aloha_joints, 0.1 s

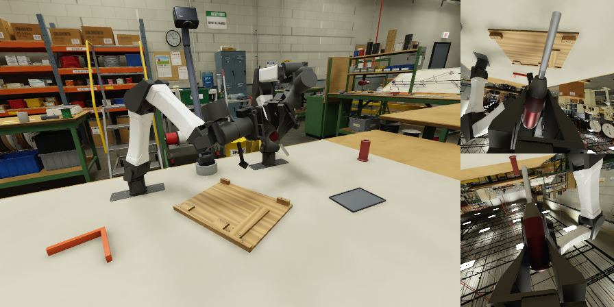R joints 44 19 112 -59 28 15, 301 146 1002, -28 95 15, -96 -28 -2, 35. L joints 7 -20 108 68 48 -57, 291 182 970, 22 -71 -67, 96 28 2, 35. Camera 891 -222 1161, -88 34 -33, 38 93 -5
[0.128, -0.352, 1.877, 1.183, 0.832, -0.997, 0.47, 0.764, 0.337, 1.957, -1.037, 0.496, 0.254, 0.46]

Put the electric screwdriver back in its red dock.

[0.129, -0.352, 1.877, 1.181, 0.833, -0.994, 0.33, 0.764, 0.336, 1.957, -1.036, 0.495, 0.254, 0.69]
